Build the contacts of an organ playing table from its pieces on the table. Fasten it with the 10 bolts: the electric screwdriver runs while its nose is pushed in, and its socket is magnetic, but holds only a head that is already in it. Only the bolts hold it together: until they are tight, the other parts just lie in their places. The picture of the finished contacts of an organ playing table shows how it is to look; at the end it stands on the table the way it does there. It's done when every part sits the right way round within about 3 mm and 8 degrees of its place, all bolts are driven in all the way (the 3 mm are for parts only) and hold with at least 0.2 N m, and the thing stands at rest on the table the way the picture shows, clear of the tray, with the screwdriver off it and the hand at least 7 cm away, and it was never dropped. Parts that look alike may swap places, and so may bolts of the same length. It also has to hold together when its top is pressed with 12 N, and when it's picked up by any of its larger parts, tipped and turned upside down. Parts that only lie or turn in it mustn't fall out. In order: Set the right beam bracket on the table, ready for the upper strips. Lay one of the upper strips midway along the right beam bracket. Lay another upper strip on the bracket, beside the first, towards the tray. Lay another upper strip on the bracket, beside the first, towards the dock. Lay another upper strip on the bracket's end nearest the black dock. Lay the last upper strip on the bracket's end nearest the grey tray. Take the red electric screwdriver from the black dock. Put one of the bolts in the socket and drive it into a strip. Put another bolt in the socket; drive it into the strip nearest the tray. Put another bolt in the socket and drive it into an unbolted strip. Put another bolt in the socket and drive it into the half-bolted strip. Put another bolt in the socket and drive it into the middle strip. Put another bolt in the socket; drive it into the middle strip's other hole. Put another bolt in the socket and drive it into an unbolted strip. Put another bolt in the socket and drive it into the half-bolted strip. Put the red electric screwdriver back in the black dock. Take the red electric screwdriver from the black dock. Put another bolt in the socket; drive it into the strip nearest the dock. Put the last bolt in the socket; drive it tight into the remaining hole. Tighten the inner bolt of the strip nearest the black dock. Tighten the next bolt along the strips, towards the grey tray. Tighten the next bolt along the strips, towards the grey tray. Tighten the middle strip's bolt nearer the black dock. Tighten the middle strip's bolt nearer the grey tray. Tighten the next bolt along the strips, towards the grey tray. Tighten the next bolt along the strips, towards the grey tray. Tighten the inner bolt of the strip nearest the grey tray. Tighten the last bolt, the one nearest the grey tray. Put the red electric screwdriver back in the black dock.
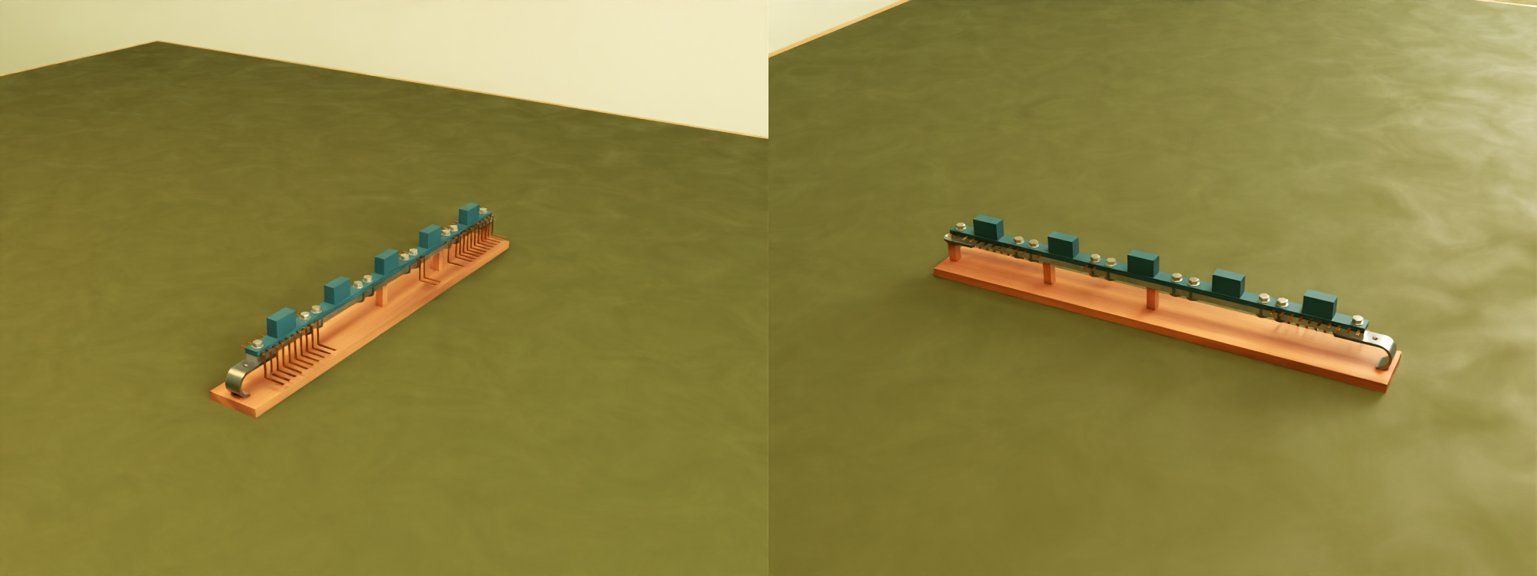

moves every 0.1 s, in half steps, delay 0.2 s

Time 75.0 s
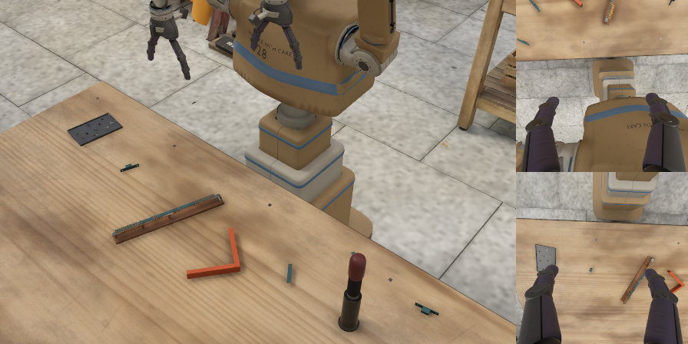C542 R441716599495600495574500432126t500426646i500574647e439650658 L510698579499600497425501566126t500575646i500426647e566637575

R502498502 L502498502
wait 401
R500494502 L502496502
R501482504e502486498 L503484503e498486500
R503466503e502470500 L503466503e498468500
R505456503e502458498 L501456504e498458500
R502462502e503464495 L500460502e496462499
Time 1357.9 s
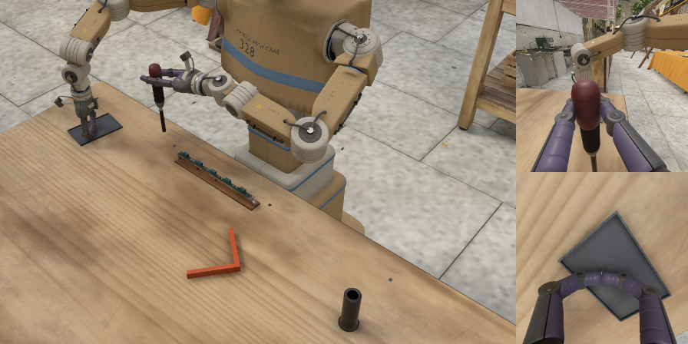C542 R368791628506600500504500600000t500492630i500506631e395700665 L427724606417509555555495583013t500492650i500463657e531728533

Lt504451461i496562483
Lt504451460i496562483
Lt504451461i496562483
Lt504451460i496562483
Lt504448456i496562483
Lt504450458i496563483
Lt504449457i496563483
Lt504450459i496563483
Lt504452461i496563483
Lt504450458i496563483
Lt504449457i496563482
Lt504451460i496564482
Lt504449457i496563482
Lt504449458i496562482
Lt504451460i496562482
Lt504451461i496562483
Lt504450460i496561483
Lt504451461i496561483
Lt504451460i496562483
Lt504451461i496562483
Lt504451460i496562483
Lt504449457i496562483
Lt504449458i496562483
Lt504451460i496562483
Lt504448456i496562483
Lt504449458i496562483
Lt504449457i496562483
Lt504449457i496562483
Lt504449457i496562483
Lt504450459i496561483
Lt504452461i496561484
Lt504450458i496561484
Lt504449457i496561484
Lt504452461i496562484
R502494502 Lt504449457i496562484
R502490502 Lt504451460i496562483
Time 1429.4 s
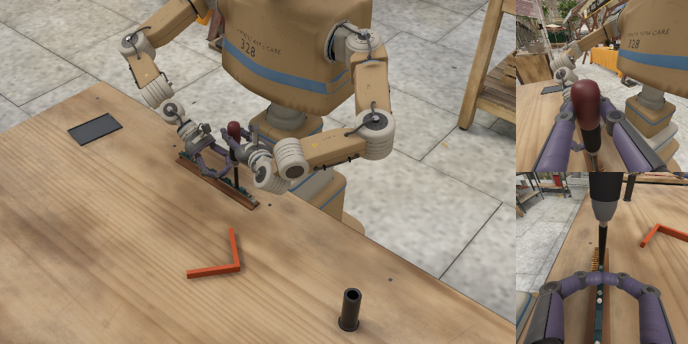C542 R472779557561556444433500426000t500494630i500505630e409731649 L485738559465510593593498536013t500493650i500463657e565711517

Lt505451461i495562483
Lt505451460i495562483
Lt505451461i495562483
Lt505451460i495562483
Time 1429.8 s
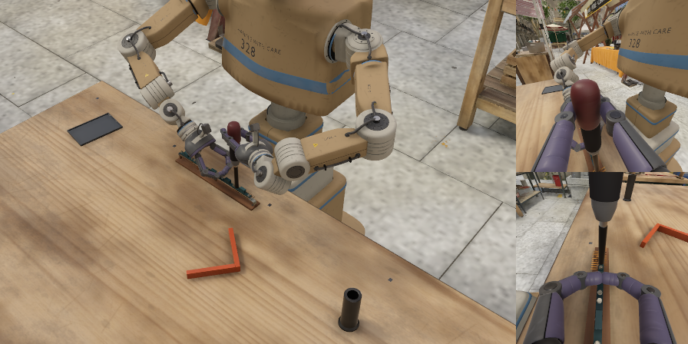C542 R472779556561556444433500426000t500494630i500505630e409731649 L485738559464511593593498536013t500493650i500463657e566712517

Lt505451461i495562483
Lt505451460i495562483
Lt505451461i495562483
Lt505451460i495562483
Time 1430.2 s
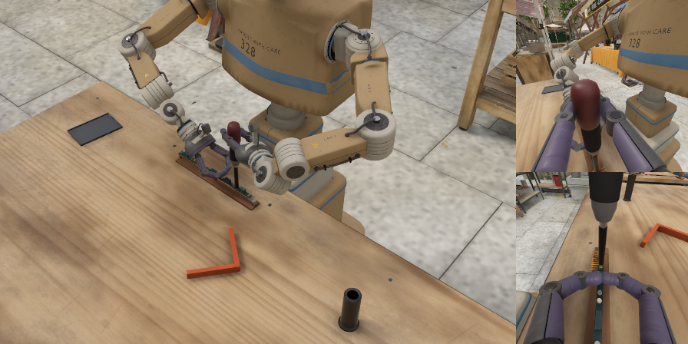C542 R472779556561556444433500426000t500494630i500505630e409731649 L485738559464511593593498536013t500493650i500463657e566712517

Lt505451461i495562483
Lt505451460i495562483
Lt505451461i495562483
Lt505451460i495562483
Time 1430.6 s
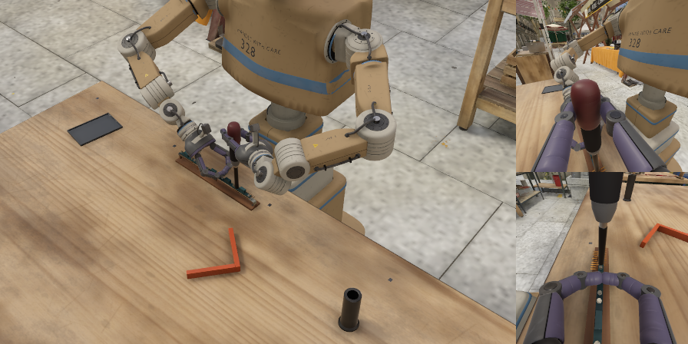C542 R472779556561556444433500426000t500494630i500505630e409731649 L485738558464511593593498537013t500493651i500463657e566712517

Lt505452461i495563483
Lt505451461i495563483
Lt505450459i495563483
Lt505451459i495563482
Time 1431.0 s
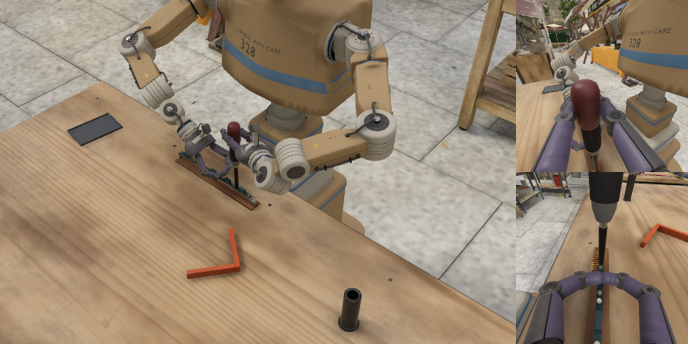C542 R472779556561556444433500426000t500494630i500505630e409731649 L485738558464510593593498537013t500492650i500463657e566712517

Lt505451460i495563482
Lt505451460i495563482
Lt505449457i495562482
Lt505451460i495562483
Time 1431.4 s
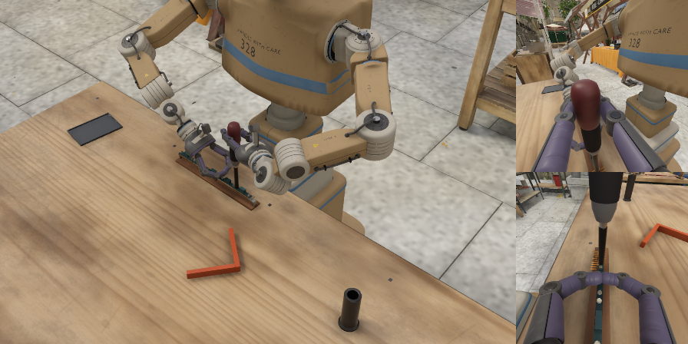C542 R472779556561556444433500426000t500494630i500505630e409731649 L485738559464510593593498537012t500492650i500464657e566712517

L506502499504500501500t505452461i495561483
L514494491508500507500t505450458i495561483
L528494480515500513500t505450459i495562483
L541500471521500520500t505449458i495562483
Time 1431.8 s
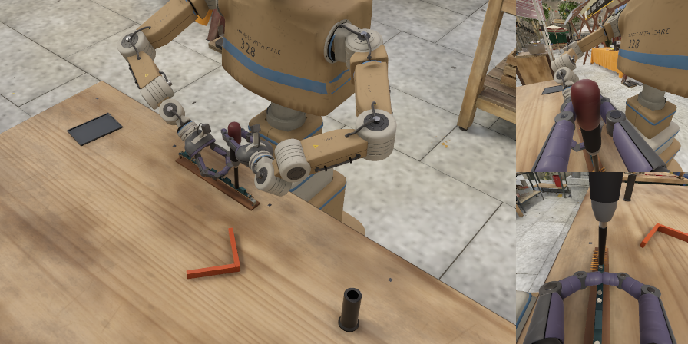C542 R472779556561556444433500426000t500494630i500505630e409731649 L486738558464508593593499536012t500492650i500463657e566712517

L547508463526500527500t505450459i495562483
L547514463527500529500t505450460i495562483e503526505
L542516467524500526500t505451461i495562483
L538518469521500524500t505450460i495562483
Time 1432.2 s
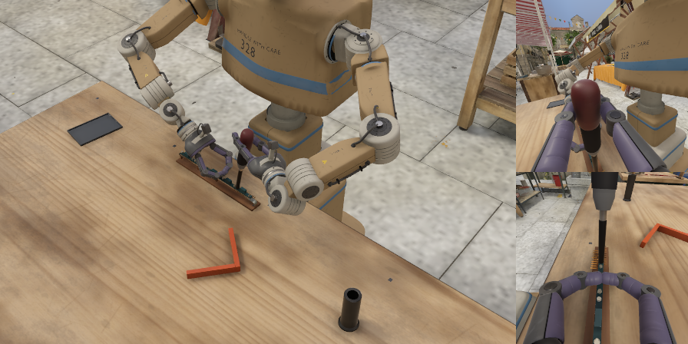C542 R472779556561556444433500426000t500494630i500505630e409731649 L494738551464488593593508537013t500493651i500463657e569715518

L524506480516500517500t505451461i495562483
L508488498505502503500t505450460i495562483
L485470517492502490500t505451461i495562483
L468460533479500480500t505451460i495562483
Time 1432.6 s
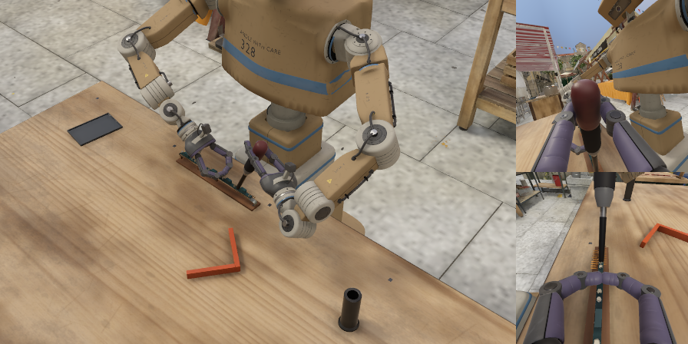C542 R472779556561556444433500426000t500494630i500505630e409731649 L501740544467471590591516539013t500493651i500463657e569720519

L456458544474500475500t505451460i495561483
L451460549473500471500t505451460i495561483
L449466550473500471500t505449456i495561483
L451474549471500471500t505450459i495561484
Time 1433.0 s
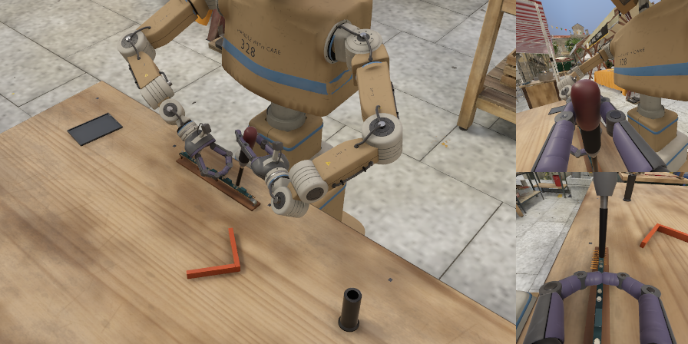C542 R472779556561556444433500426000t500494630i500505630e409731649 L494734551464489593593507536012t500492650i500463657e570715518

L465484536479498480500t505452461i495561484
L483490518490498490500t505449457i495561484
Lt505450459i495562484
Lt505450459i495562484
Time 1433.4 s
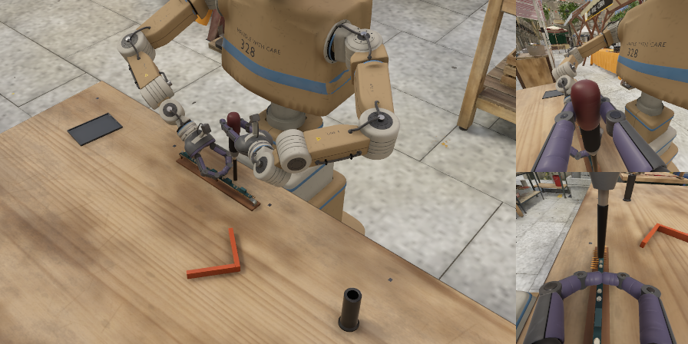C542 R472779556561556444433500426000t500494630i500505630e409731649 L485731559464510593593497536013t500492650i500462657e567711517

Lt505452461i495563483
Lt505449457i495563483
Lt505450458i495563483
Lt505451459i495563483
Lt505449456i495563483
Lt505450459i495563483
Lt505452462i495563483
Lt505450458i495563483
Lt505449457i495563482
Lt505449457i495563482
Lt505450458i495563482
Lt505451460i495562482
Lt505449456i495562483
Lt505449457i495562483
Lt505451461i495561483
Lt505450459i495562483
Lt505450459i495562483
Lt505451461i495562483
Lt505450459i495562483
Lt505451461i495563483
Lt505451460i495563483
Lt505451460i495563483
Lt505451460i495563483
Lt505452462i495563483
Lt505449458i495563482
Lt505452461i495563482
Lt505451460i495563482
Lt505451461i495562482
Lt505449457i495562483
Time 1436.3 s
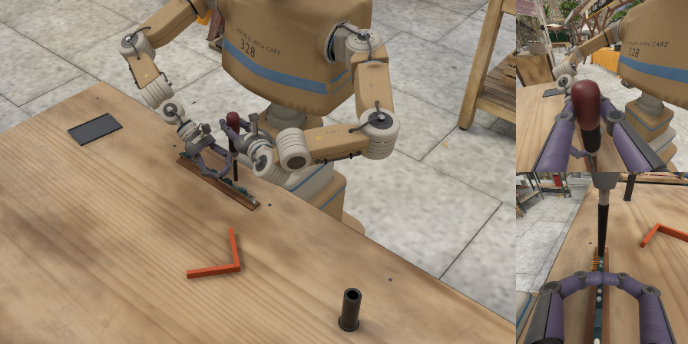C542 R472779556561556444433500426000t500494630i500505630e409731649 L485731559464510593593496537013t500493650i500463657e567710517

Lt505450459i495562483
Lt505451460i495561483
Lt505451461i495562483
Lt505451460i495562483
Lt505450459i495562483
Lt505448456i495562483
Lt505449458i495562483
Lt505449457i495562483
Lt505449458i495562483
Lt505449458i495562483
Lt505450459i495562483
Lt505449458i495562483
Lt505450459i495562483
Lt505449457i495562483
Lt505450459i495562483
Lt505449458i495562483
Lt505452461i495562483
Lt505449458i495562483
Lt505449457i495562483
Lt505449458i495563483
Lt505449457i495563483
Lt505449458i495563483
Lt505449457i495563483
Lt505449458i495563482
Lt505449458i495563482
Lt505449458i495563482
Lt505448457i495562482
Lt505449459i495562483
Lt505449457i495561483
Lt505449458i495561483
Lt505449457i495562483
Lt505451460i495562483
Lt505452461i495562483
Lt505450458i495562483
Lt505451460i495562483
Lt505449456i495562483
Lt505449457i495562483
Lt505451461i495562483
Lt505450458i495562483
Lt505451460i495561483
Lt505451460i495561483
Lt505452461i495561483
L499494506498496500500t505449457i495561484
L497494507493490497500t505451460i495561484
L498494509491482496500t505452461i495561484
L496494509491474494500t505450458i495562484
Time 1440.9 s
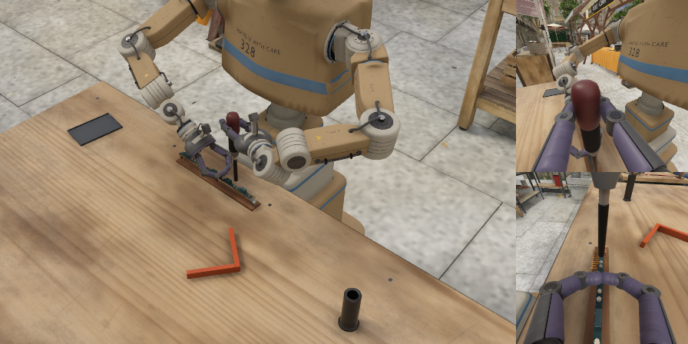C542 R472779556561556444433500426000t500494630i500505630e409731649 L485731559463511592593497538012t500492650i500464657e567711517

L495494507491468494500t505449458i495562483
L493494508491466496500t505452461i495563483
L494494509494464499500t505449457i495563483
L494496509496464501500t505449457i495562483e556508513
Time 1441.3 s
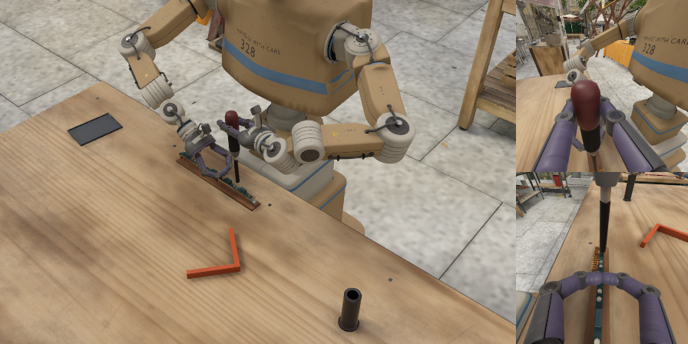C542 R472779556561556444433500426000t500494630i500505630e409731649 L483731560449518584585496553014t500492650i500462657e577715518

L494496509498464502500t505450459i495562483
L494496509501462504500t505450459i495562483
L494496509501464506500t505451461i495562483
L494496509504466507500t505450458i495562483
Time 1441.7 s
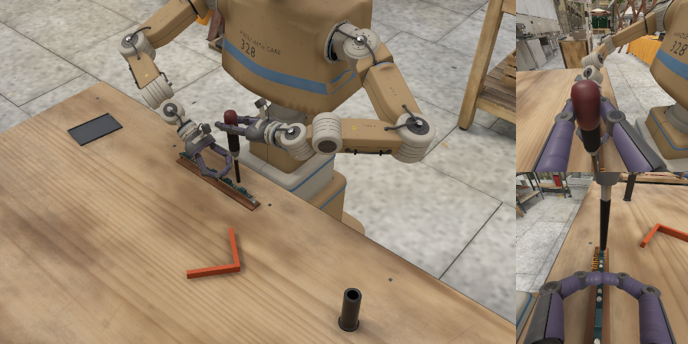C542 R472779556561556444433500426000t500494630i500505630e409732649 L481731560430521568569497572013t500492650i500463657e589717521

L494496509506468509500t505448456i495562483
L494496509506472511500t505450458i495562483
L496496509506480509500t505450459i495562483
L499498506503486505500t506449456i495562483
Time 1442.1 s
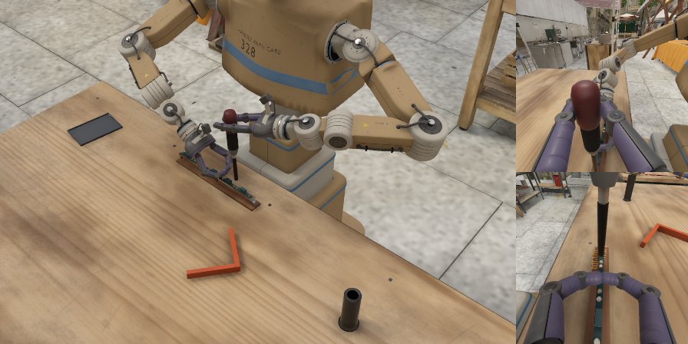C542 R472779556561556444433500426000t500494630i500505630e409732649 L479730561414516549549497587013t500492650i500463657e597719525

Lt505450459i495562483
Lt505451460i495562483
L498496502500500500500t505449456i495562483
Lt505450458i495562483
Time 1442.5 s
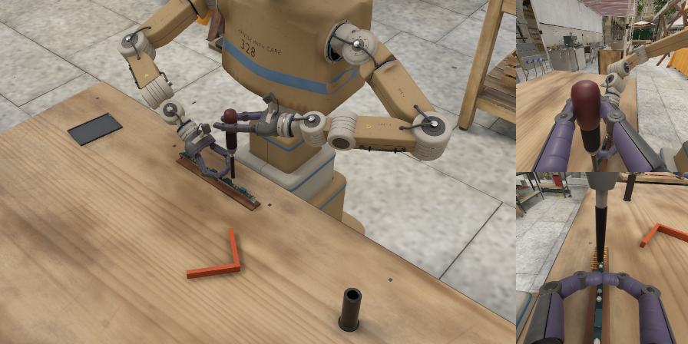C542 R472779556561556444433500426000t500494630i500505630e409732649 L478730561409511539539497592013t500492650i500463657e600721526

Lt505450458i495562483
L501496504t505452461i495562483
Lt505450458i495562483
Lt505451460i495562483
Lt505452461i495562483
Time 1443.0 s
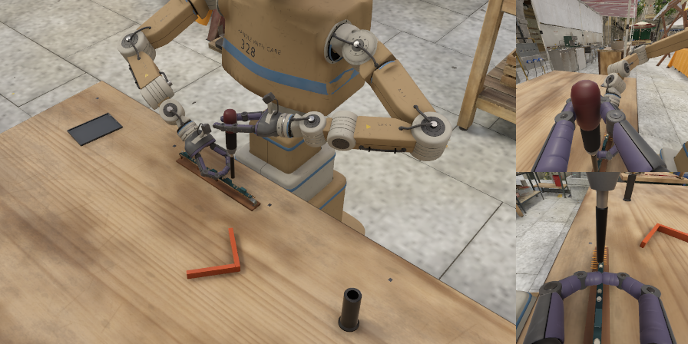C542 R472779556561556444433500426000t500494630i500505630e409732649 L478730561409510539539496592013t500492650i500463657e600721526

Lt505449457i495562483
Lt505451460i495562483
Lt505449458i495562483
Lt505449457i495562483
Lt505451461i495562483
Lt505450459i495562483
Lt505451461i495562483
Lt505451460i495562483
Lt505451461i495562483
Lt505451460i495562483
Lt505452461i495562483
Lt505451461i495562483
Lt506449456i495562483
Lt505449457i495562483
Lt505451461i495562483
Lt505450458i495562483
Lt505449457i495562483
Lt505449458i495562483
Lt506449457i495562483
Lt505451460i495562483
Lt505451461i495562483
Lt505451460i495562483
Lt505450459i495562483
Lt506448456i495562483
Lt505450459i495562483
Lt505449457i495562483
Lt505450458i495563483
Lt506449456i495563483
Lt505450458i495563483
Lt505452461i495563483
Lt506450457i495563482
Lt505452461i495563482
Lt506449456i495563482
Lt506450458i495562482
Lt505452461i495562483
Lt505450459i495562483
Lt505451459i495561483
L500498502498496500500t506449457i495562483
L500502502498492498500t506449457i495563483
L498508502500486498500t505451460i495563483
L498514500500478498500t505452461i495563483
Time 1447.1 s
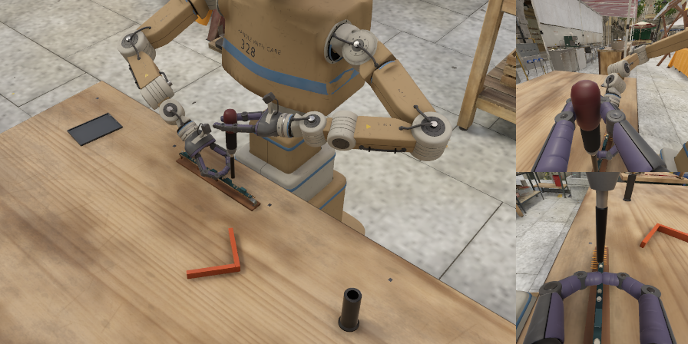C542 R472779556561556444433500426000t500494630i500505630e409732649 L478730561408510538538497592013t500492650i500463657e600721526

L500516502500474500500t506450459i495563483
L500516502498476502500t505450459i495563483
L500512502500484502500t506449456i495563482
L500506502500494500500t506449457i495563482
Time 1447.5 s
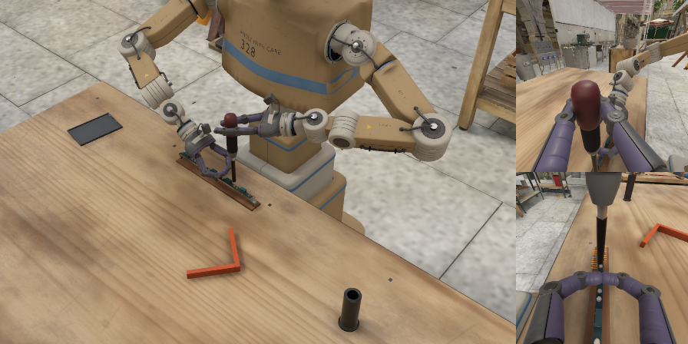C542 R472779556561556444433500426000t500494630i500505630e409732649 L477733560404511525525496597013t500492650i500463657e601723528

Lt506449457i495563482
Lt506450458i495562482
Lt505451461i495562483
Lt506450459i494562483
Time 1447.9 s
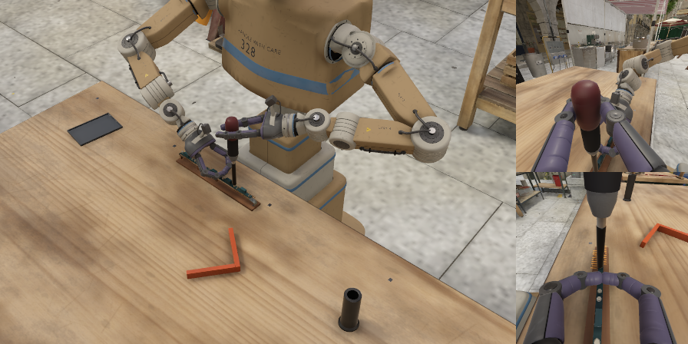C542 R472779556561556444433500426000t500494630i500505630e409732649 L478736559402511519518496598013t500492650i500463657e602726529

Lt505451460i494561483
Lt505451461i494562483
Lt505451460i494562483
Lt505451461i494562483
Lt506450458i494562483
Lt506449458i494562483
Lt506450459i494563483
Lt505450459i494563483
Lt505451460i494563483
Lt505451460i494563483
Lt505452461i494563482
Lt506450458i494563482
Lt506449457i494563482
Lt505452461i494562482
Lt506450459i494562483
Lt506450459i494561483
L500496502t506448456i494561483
L500496500t506449457i494562483
Lt506449457i494562483
Lt506450458i494562483
Lt506450459i494562483
